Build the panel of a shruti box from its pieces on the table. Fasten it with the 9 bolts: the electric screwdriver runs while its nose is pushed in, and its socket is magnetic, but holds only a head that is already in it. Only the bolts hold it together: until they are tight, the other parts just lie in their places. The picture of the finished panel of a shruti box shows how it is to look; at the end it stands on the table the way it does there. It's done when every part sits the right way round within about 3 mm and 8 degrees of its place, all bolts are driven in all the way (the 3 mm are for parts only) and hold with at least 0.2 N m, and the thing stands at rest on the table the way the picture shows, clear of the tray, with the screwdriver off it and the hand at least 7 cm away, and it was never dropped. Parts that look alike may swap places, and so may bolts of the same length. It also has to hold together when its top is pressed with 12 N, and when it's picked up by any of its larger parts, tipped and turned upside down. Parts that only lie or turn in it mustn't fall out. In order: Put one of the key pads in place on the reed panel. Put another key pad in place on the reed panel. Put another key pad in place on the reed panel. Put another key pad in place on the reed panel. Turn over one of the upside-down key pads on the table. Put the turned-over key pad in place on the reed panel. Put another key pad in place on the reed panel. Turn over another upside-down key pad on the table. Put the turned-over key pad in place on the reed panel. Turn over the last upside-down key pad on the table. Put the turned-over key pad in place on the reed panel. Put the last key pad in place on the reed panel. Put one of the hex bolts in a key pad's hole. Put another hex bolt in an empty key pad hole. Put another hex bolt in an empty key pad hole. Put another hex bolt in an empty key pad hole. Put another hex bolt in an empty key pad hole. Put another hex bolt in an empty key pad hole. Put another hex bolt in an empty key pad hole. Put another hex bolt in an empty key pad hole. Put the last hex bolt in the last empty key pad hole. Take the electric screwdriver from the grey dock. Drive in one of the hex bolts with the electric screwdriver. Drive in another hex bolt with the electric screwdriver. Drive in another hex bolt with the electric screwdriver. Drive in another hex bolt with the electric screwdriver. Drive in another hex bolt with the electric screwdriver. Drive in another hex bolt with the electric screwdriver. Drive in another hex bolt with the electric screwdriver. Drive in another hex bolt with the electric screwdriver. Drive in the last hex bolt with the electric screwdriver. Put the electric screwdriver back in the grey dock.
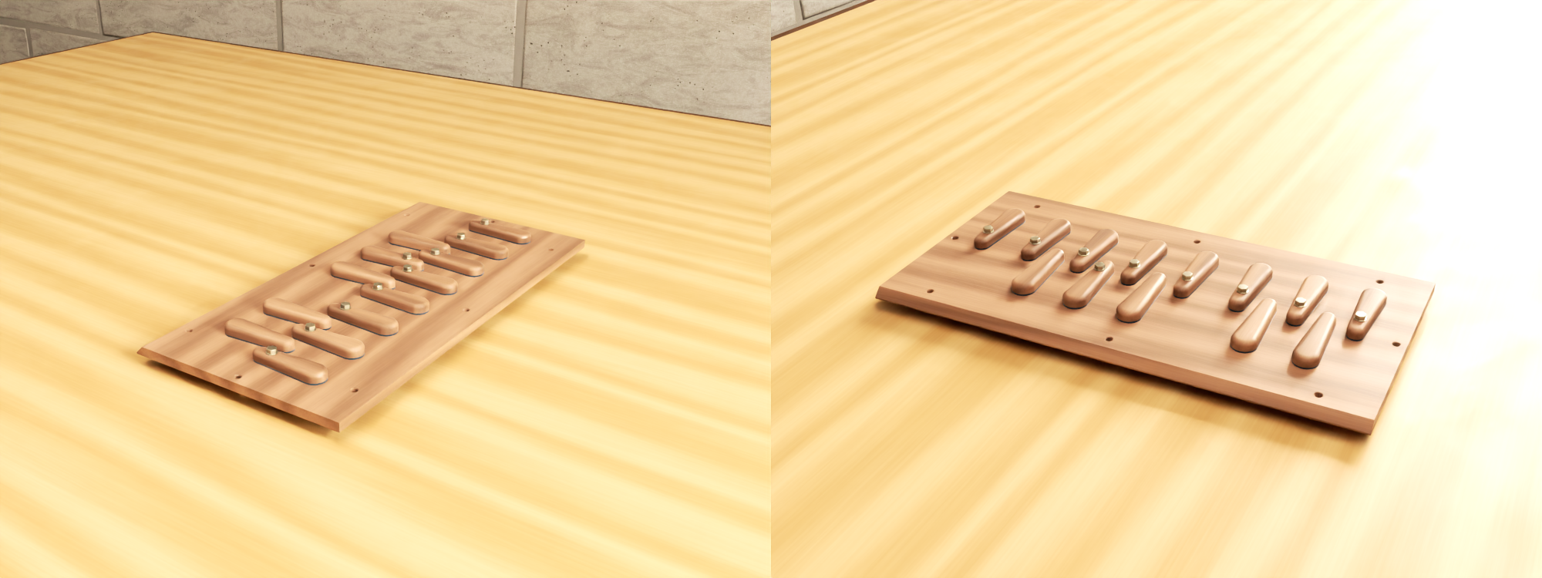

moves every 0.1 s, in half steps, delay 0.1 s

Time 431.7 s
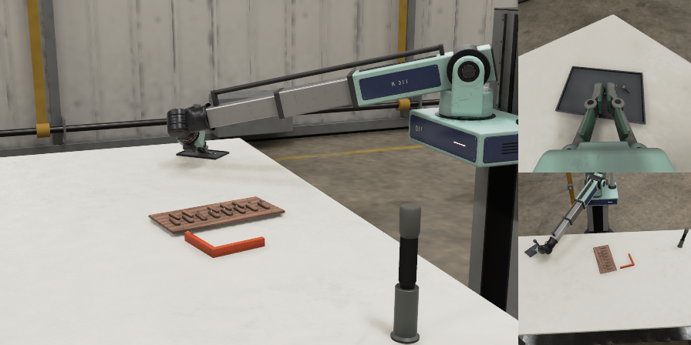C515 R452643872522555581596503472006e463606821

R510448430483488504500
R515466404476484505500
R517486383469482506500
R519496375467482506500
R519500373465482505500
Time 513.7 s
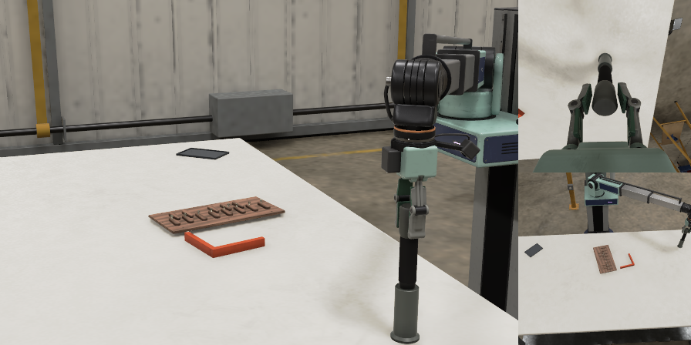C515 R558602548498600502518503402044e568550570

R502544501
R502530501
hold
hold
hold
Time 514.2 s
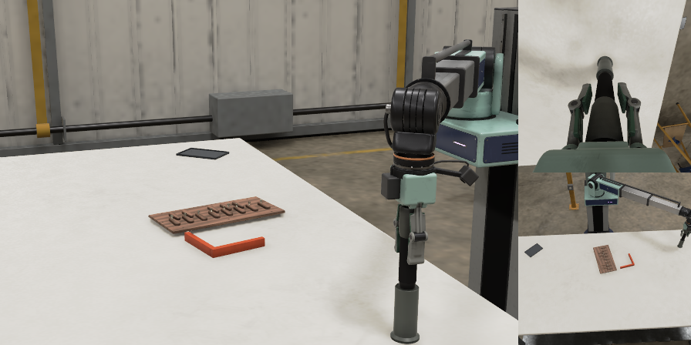C515 R559610548498600502518503402044e568556571

R500500500
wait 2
R500502500
R500506500
R500508500
R500508500
R500506500
R500506500
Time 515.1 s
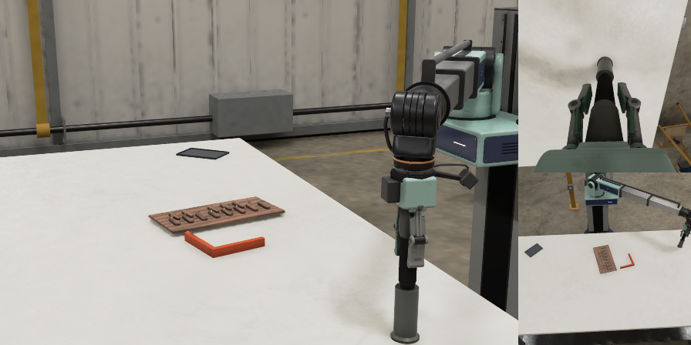C515 R559612548498600502518503402044e568557571

R500508500
R500500500
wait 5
R500500500500500500460
R500500500500500500460
R500500500500500500460
R500502500500500500470
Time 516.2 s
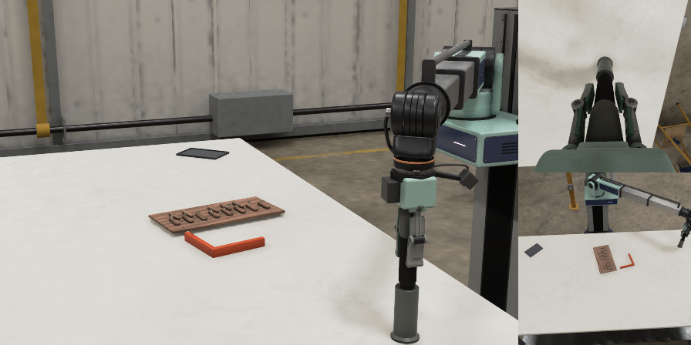C515 R559611548498600502518503402029e568557571

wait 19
R500500500
R498486499
R498468499
R498434499
R500406500
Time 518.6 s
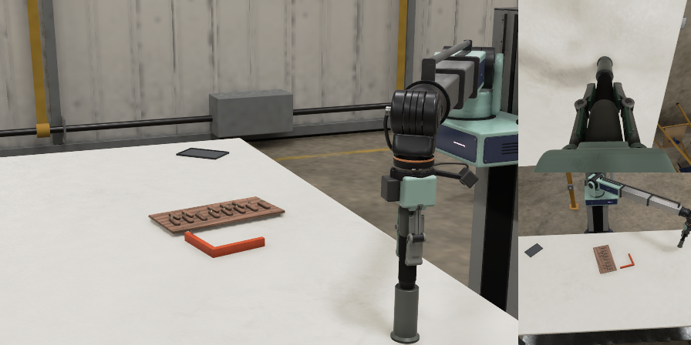C515 R558609548498600502518503402029e568553571

R501384503
R499374508500502500500
R492388534500508500500
R481412566500514500500
R469446598500520500500
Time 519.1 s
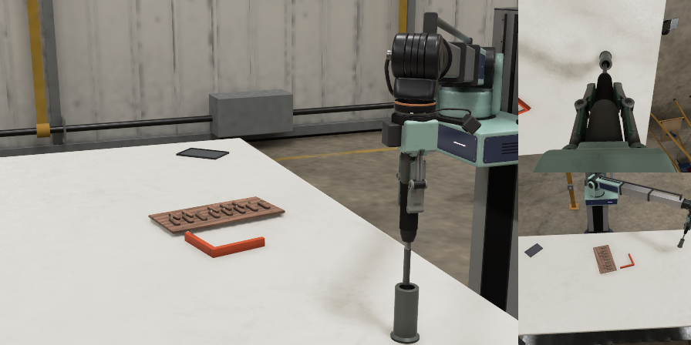C515 R558585551498600502515503401029e567532575

R461474616499522502500
R460490624501524503500
R459496626502526501500
R456500627502526501500
R455506626501526498500
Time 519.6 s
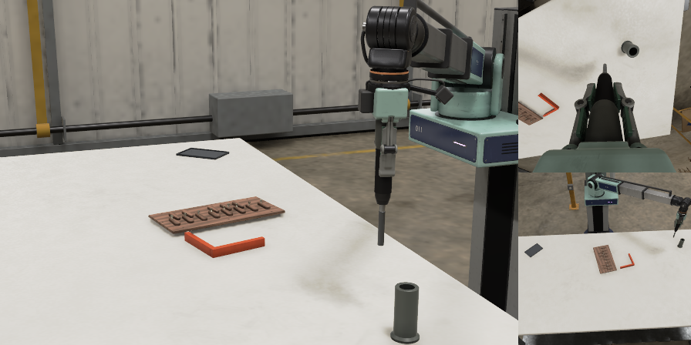C515 R550580576497600503498503400029e560529600

R454510628501526498500
R452510627500526496500
R451510629500526496500
R449512628500526496500
R451512629500526496500
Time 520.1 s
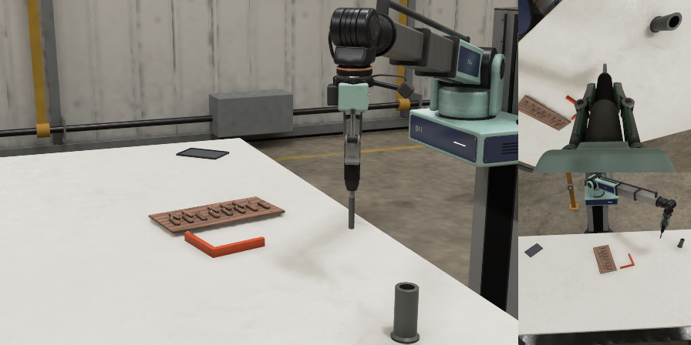C515 R539583604500600503478503402029e550532627

R451512629500524496500
R451512629498524495500
R451512629498524495500
R451512629498526495500
R450512631500526496500
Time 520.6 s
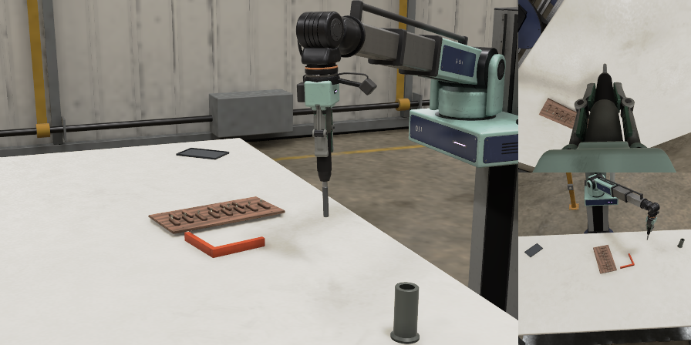C515 R529586632505600501460502408029e540536655

R452512632500526496500
R452514632500526496500
R454512633497526497500
R455512631497526497500
R457512632497524497500
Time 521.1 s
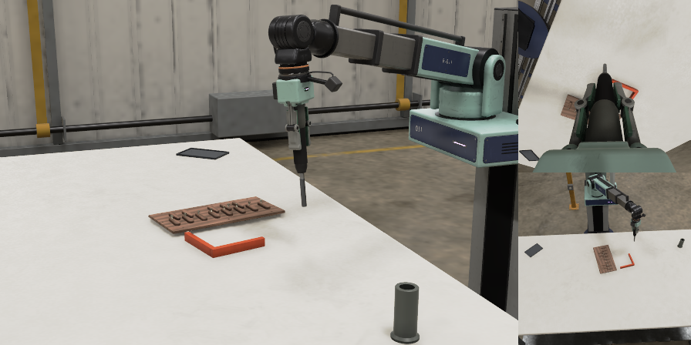C515 R518589661508600498443503418029e531539683

R457512632497524497500
R456514633497526497500
R456514633497526497500
R456514633497526497500
R459514632497524497500
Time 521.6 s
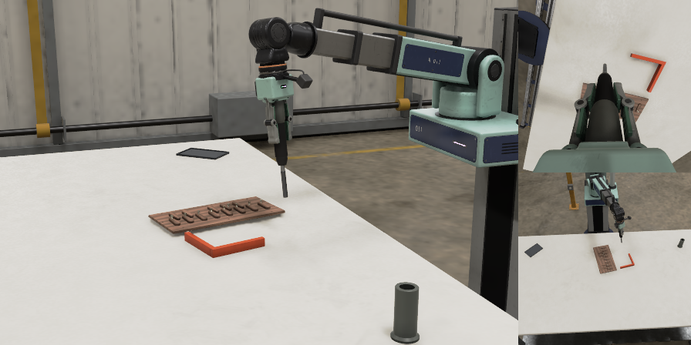C515 R509593690510599493428502430029e524542710

R459512632497526497500
R460512633497526497500
R460514633497526497500
R463520628497524497500
R470532600498518499500
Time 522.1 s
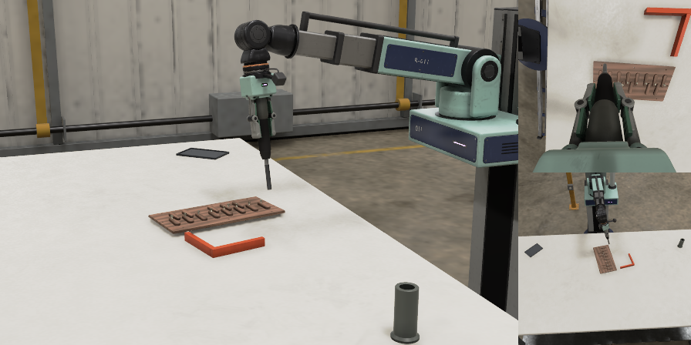C515 R500596719511599488416503445029e517546737

R480544568500512500500
R490544533
R494532513
R498516504
hold
